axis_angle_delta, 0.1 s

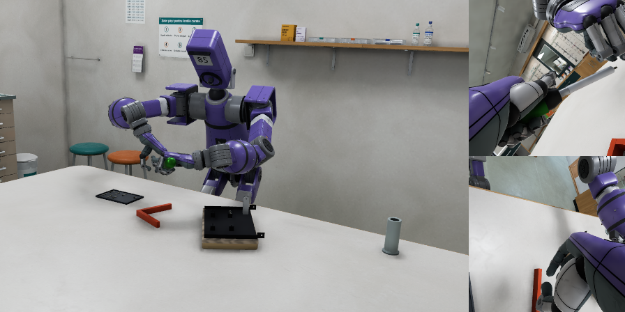R 605 -45 879, 35 -3 -94, -44 88 -19, 4, tips 18 33 106, 18 61 107, 7 43 73, -10 40 65. L 736 36 902, 41 -54 -74, -13 76 -63, 0, tips 65 -95 79, 21 -30 71, 5 -28 60, -11 -25 55. Base. Camera 2004 725 1324, -92 -31 -23, -33 94 4

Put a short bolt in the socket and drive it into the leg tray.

right position: 0.4 -4.8 -0.9; rotation: 0.12 0.58 -0.80 12.7; gripper: 0.0; thumb: 0.1 0.4 -0.2; index: 0.1 -0.4 -0.2; middle: 0.0 0.0 -0.2; ring: 0.0 0.0 -0.3
left position: 0.8 2.8 3.3; rotation: 0.56 -0.49 0.67 5.3; thumb: 0.0 0.0 0.1; index: 0.0 -0.1 -0.5; middle: 0.0 -0.4 -0.2; ring: -0.1 -0.4 -0.5
base: 0.0 0.0 0.0
